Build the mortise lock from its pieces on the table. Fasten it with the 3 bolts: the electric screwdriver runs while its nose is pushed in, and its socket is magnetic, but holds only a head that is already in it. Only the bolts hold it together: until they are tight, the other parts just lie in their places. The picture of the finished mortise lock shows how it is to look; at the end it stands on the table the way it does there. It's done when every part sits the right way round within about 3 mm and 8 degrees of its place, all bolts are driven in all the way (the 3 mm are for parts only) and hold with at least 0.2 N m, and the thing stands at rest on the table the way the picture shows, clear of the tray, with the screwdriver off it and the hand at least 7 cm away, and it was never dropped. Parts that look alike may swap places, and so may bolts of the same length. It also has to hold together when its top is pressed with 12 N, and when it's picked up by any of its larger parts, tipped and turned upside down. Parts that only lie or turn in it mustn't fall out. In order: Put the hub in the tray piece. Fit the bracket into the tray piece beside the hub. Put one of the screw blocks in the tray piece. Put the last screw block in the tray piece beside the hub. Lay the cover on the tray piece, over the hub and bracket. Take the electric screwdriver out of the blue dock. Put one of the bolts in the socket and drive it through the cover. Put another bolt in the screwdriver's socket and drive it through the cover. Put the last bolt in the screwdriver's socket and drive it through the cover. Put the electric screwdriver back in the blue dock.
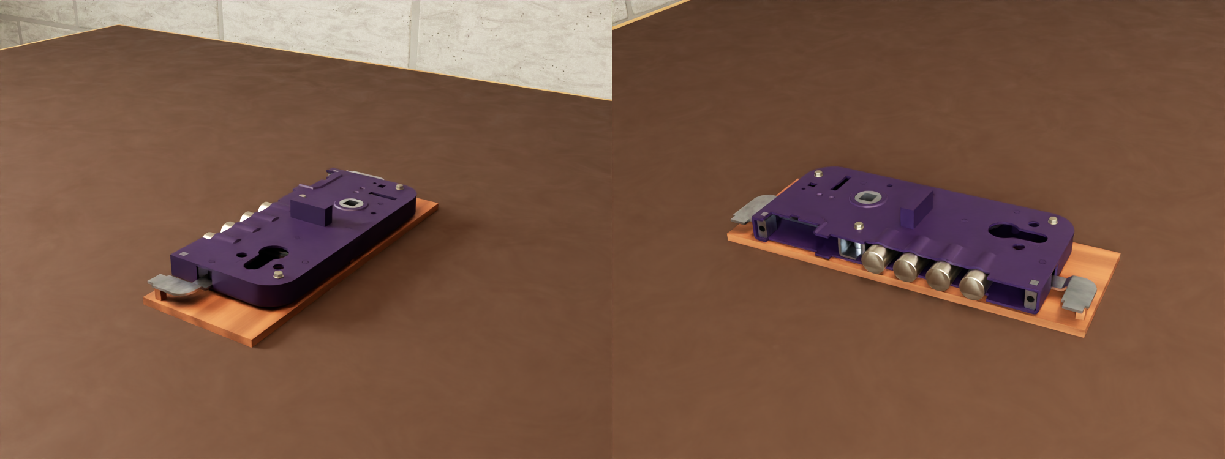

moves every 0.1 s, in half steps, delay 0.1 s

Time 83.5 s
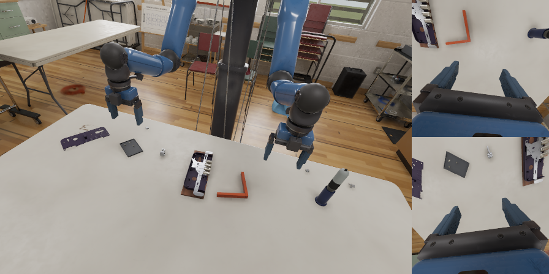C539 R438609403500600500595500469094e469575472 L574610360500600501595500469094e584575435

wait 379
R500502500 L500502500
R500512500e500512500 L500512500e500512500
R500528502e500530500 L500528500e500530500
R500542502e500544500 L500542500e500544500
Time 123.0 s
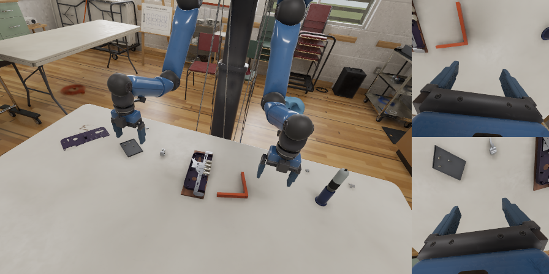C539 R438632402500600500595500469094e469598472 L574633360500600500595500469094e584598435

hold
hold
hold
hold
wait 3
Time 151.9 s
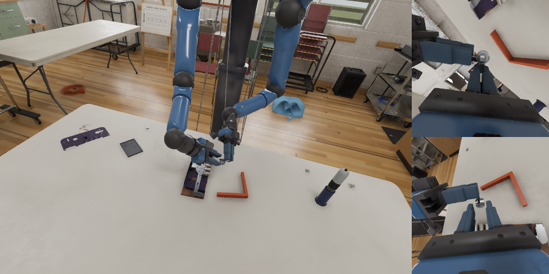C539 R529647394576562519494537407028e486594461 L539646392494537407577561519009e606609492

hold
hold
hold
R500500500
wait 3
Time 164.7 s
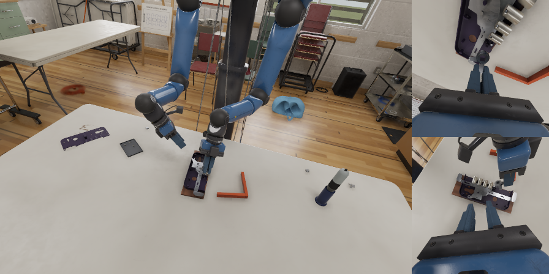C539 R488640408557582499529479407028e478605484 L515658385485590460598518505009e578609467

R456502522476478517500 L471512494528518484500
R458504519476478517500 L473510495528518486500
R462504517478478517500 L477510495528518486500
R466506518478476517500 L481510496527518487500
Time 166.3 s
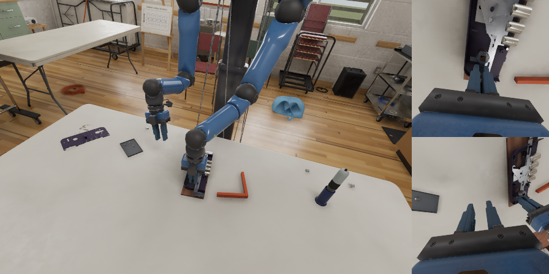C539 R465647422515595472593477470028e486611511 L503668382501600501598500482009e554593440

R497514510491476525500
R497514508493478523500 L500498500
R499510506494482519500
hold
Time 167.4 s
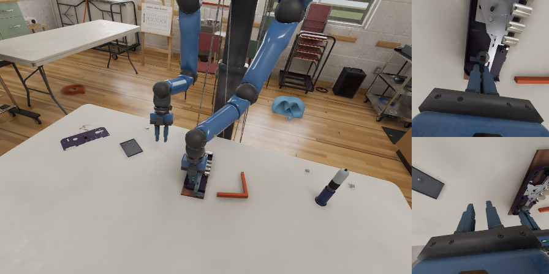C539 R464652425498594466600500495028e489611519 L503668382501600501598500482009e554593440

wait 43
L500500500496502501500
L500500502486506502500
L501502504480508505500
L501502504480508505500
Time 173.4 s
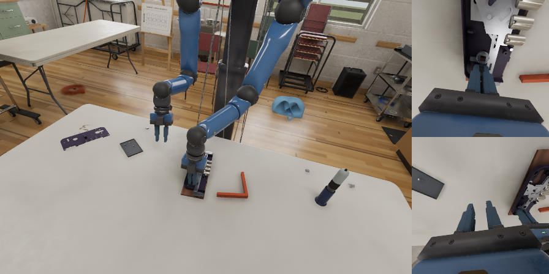C539 R464652425498594466600500495028e489611519 L502672382498599486596498474009e558598447

L502500504500498500500
L502502502504496499500
L502504502510496499500
L502506502514496498500
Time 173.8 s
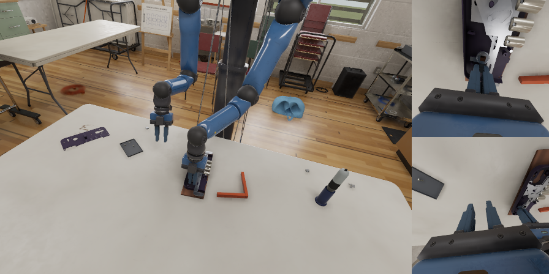C539 R464652425498594466600500495028e489611519 L503672382498599486597499476009e558598447

L500506502514496498500
L500506502512496498500
L500504502512494498500
L502504502510494499500
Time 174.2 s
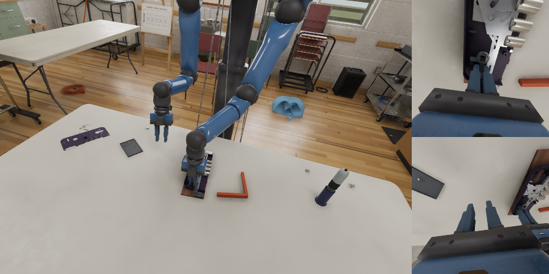C539 R464652424498594466600500495028e489611519 L503673382499600495598500478009e555594442

hold
L502502500
hold
hold
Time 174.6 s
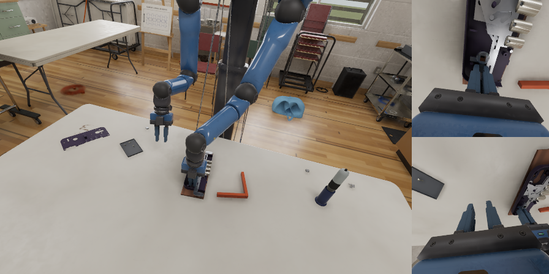C539 R464652425498594466600500495028e489611519 L503673382500600500598500481009e554592440

hold
hold
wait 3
L500500502500500498515
L500500502500500498504
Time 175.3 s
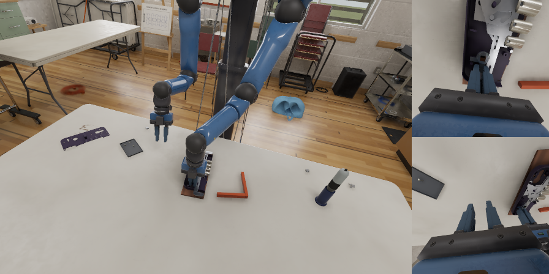C539 R464652425498594466600500495028e489611519 L503673382500600500598500481009e554592440

L500500500500500500500
hold
hold
L500496500
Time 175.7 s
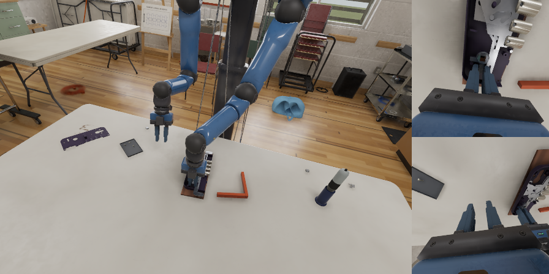C539 R464652425498594466600500495028e489611519 L503674382500600500598500481013e554592439

L500488500
L500480500
L500476502
L500474502
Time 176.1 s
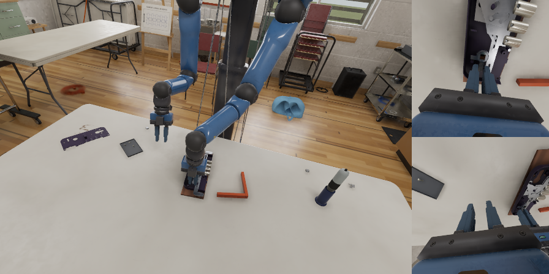C539 R464652425498594466600500495028e489611519 L503671382500600500598500481013e554593440

L500472500
L500480500
L500492500
hold
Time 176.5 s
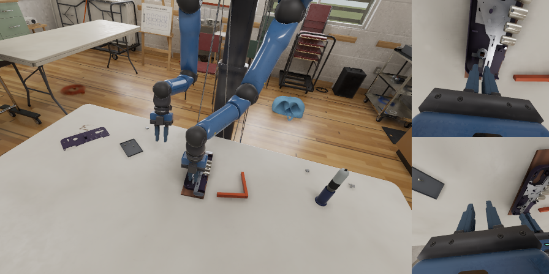C539 R464652425498594466600500495028e489611519 L503666382500600500598500481013e555594441

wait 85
B500501500
B501510500
B502525500
B504539499
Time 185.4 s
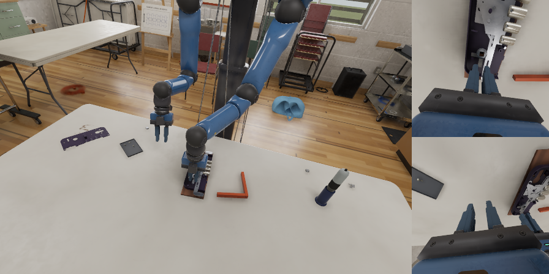C539 R464652424499594466600500495028e491611518 L503666382500600500598500481013e557594441

B505548499
R511498495500500502500 B505550499
R504498498 B504546500
B503535500
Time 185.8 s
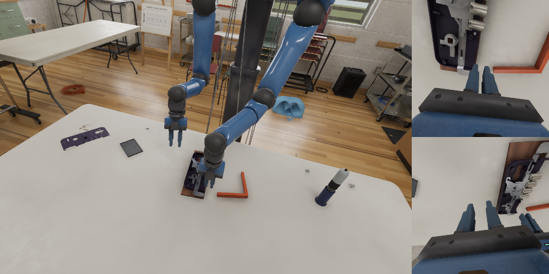C539 R483652416498594466600500495028e509611511 L523666374500600500598500481013e574594433

B502520499
R491502505
hold
hold
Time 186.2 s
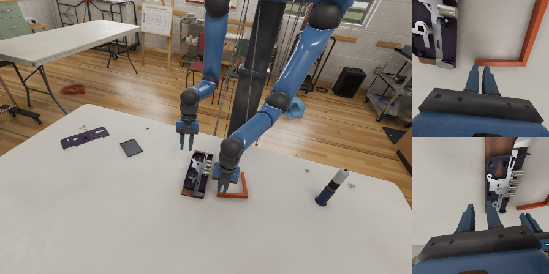C539 R493651412498594466600501495028e518611507 L533666369500600500598500481013e584594429

hold
hold
hold
hold
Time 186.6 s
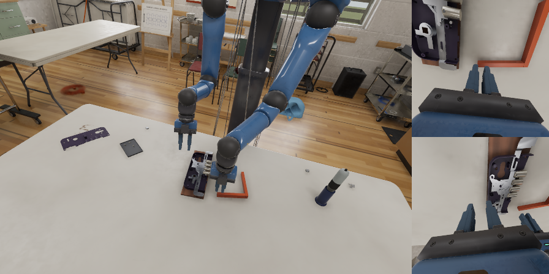C539 R492652413498594466600500495028e518611507 L531666370500600500598500481013e583594429

hold
hold
hold
hold
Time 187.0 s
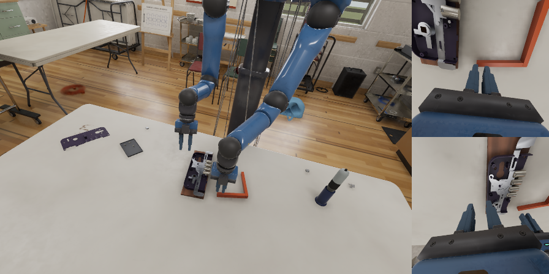C539 R492652412498594466600500495028e518611507 L531666370500600500598500481013e584594429

hold
hold
hold
hold
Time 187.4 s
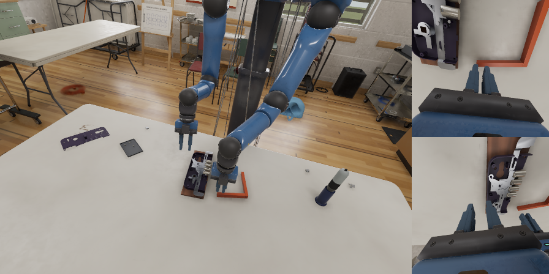C539 R492652412498594466600500495028e518611507 L531666370500600500598500481013e583594429

hold
hold
hold
hold
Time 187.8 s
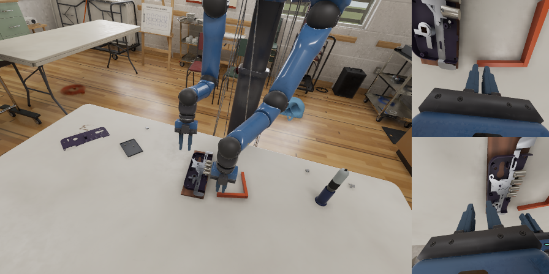C539 R492652412498594466600500495028e518611507 L531666370500600500598500481013e583594429

hold
L504496498500500500532
L517486490498498500500
L534474480498494502500
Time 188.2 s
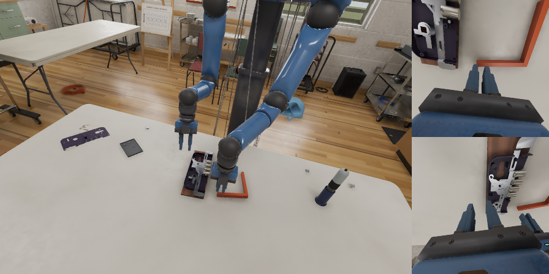C539 R492652412498594466600500495028e518611507 L532666370500600500598500481013e584594429

L553464469498492502500
L566456461496490502500
L573452456494488503500
L577452456496488502500
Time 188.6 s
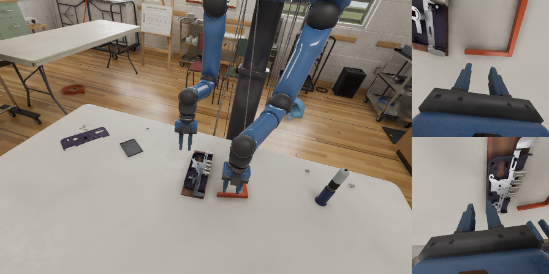C539 R492652412498594466600500495028e518611507 L542658363498600498599501487045e590597429

L577450456496488502500
L579450458494486503500
L584450461494486501500
L586450465494488501500
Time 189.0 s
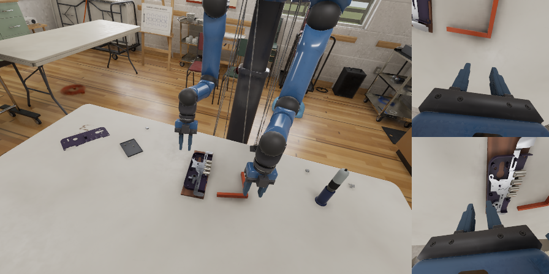C539 R492652412498594466600500495028e518611507 L557648355496600494600504495045e598598428

L589454468494488501500
L591458472494486501500
L594464476494486501500
L596470480494486499500
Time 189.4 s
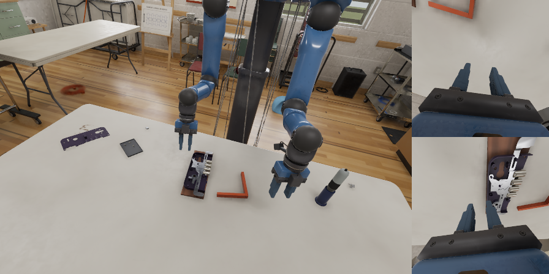C539 R492652412498594466600500495028e518611507 L579637346495599489600505506045e605599426

L598474481494486499500
L599476483494486499500
L601478489494486499500
L602480497494486499500
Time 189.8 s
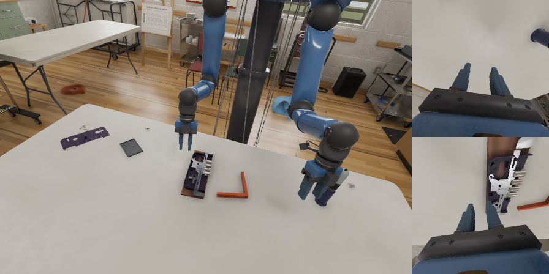C539 R492652412498594466600500495028e518611507 L601630342497599484598506517045e613600426

L603488505494486497500
L602496509494484497500
L600504511494484497500
L601510515494486497500
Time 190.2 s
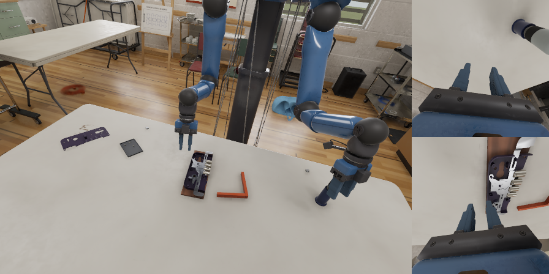C539 R492652412498594466600500495028e518611507 L624628342500598478596506527045e620601428

L599518520494486497500
L596522524493484495500
L594526528493484495500
L595530534493486495500
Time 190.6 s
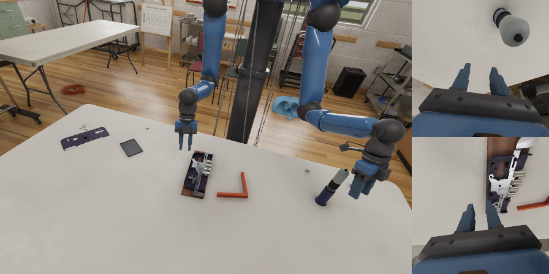C539 R492652412498594466600500495028e518611507 L643631345504597474593506536045e626604434

L594534538495486495500
L590536541495486495500
L586542543495486495500
L582546546495486495500
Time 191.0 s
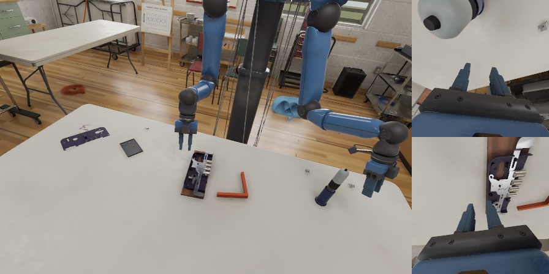C539 R492652412498594466600500495028e518611507 L666639354511595471588505547045e630606442

L579548546495486493500
L575550549495486493500
L571552553497486492500
L566554556497486492500
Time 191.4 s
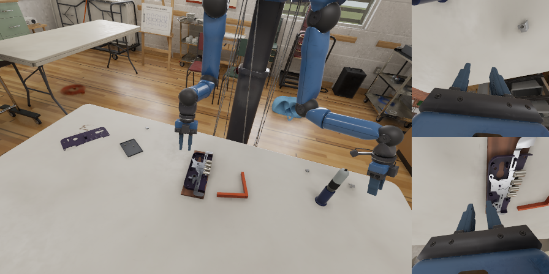C539 R492652412498594466600500495028e518611507 L682648363517594469583503555045e631608449

L564552556497486494500
L561550553497486494500
L550546542497488494500
L534544530
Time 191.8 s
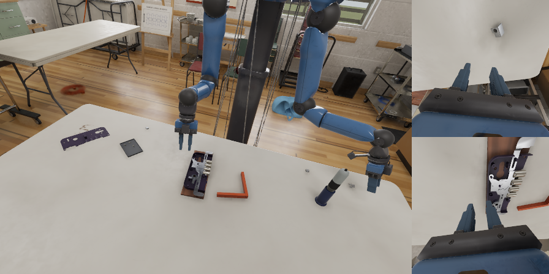C539 R492652412498594466600500495028e518611507 L698661377525592469576501565045e631609455

L516538516500496498500
L505530505500498498500
L500516502
hold
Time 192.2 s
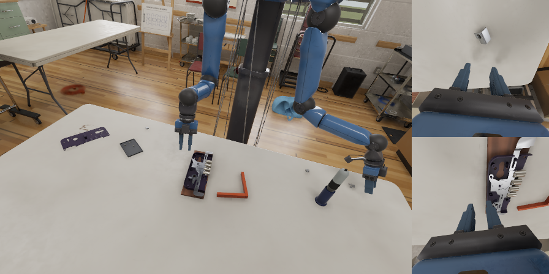C539 R492652412498594466600500495028e518611507 L703670381528591469574500567045e631609456

hold
hold
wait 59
L500500500500500500487
L497500504498510498500
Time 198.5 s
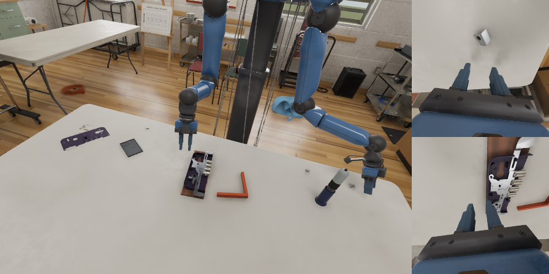C539 R492652412498594466600500495028e518611507 L703671381528591469574500567045e631609456

L491500507494524497500
L485500510490532499500
L483498510490536497500
L483498510492536497500
